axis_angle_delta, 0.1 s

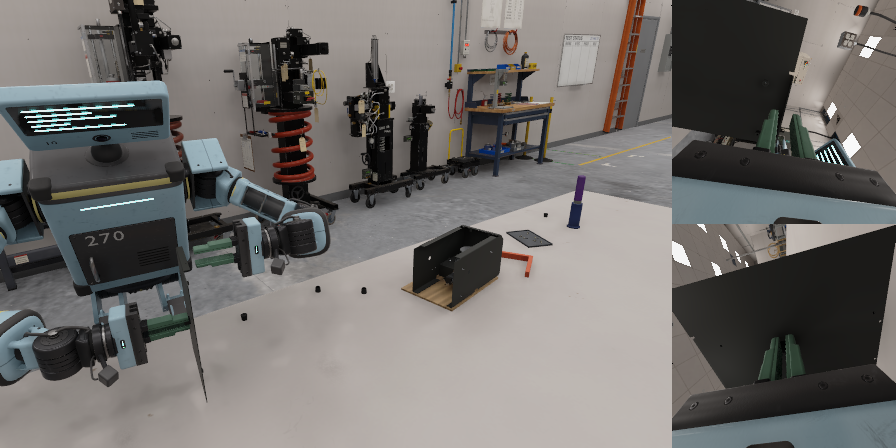R 576 76 168, 3 100 -1, -1 -1 -100, 7. L 557 133 290, -4 -100 1, 0 1 100, 18. Base. Camera 1345 35 624, -84 42 -35, 47 88 -4

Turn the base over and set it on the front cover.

right position: 0.0 -2.8 0.9; rotation: -1.00 -0.04 0.00 3.3; gripper: 0.0
left position: 0.0 0.8 0.1; rotation: 0.11 -0.99 0.02 1.0; gripper: 2.0
base: 0.0 0.0 0.0
